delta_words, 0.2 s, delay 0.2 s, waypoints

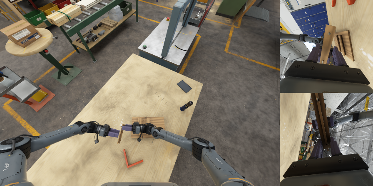R -127 768 77, -99 -17 5, 12 -87 -48, 28. L -174 787 32, 96 19 -21, -7 88 47, 44. Base. Head 0 64. Camera 930, 0 90 44, 100 0 0

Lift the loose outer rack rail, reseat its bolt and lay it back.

R right 0 tipaway 0 close 28 L right 10 down 1 near 2 B500500500 E501500
